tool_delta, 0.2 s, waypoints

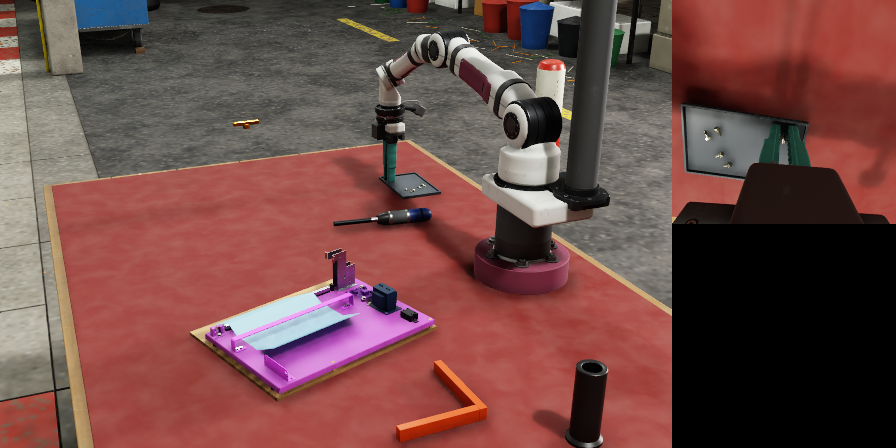R 118 680 1927, 0 100 0, -40 0 92, 9. Camera 1456, -1 38 92, 100 2 0

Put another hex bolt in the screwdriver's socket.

R500500500500500500497
